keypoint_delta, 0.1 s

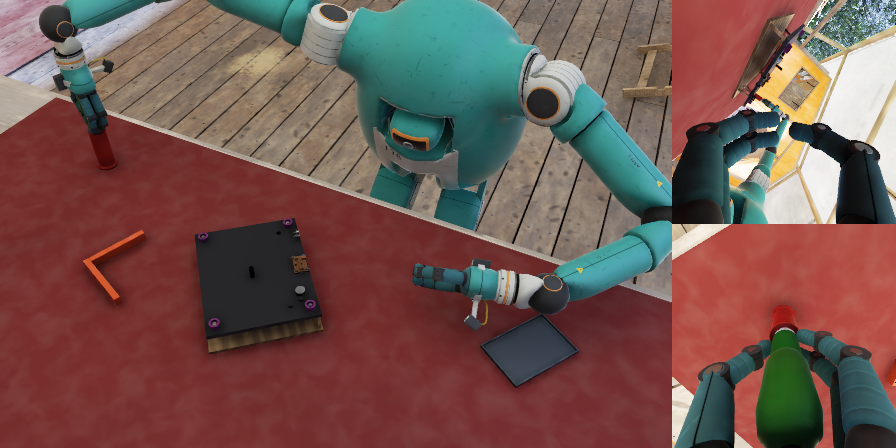R -551 795 1125, 0 100 -2, 68 -2 -73, 23, tips 0 -21 145, 12 21 146, -12 17 146. L 143 812 694, -98 0 20, -12 -80 -58, 8, tips 0 13 130, 12 -12 130, -12 -12 131. Base. Camera 918, 0 70 71, 100 -1 0

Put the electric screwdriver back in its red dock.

R500500500494500506505500493t500494500i500506500m500507500 L500500500500504502499496497t500500500i500500500m500500500 B500500500
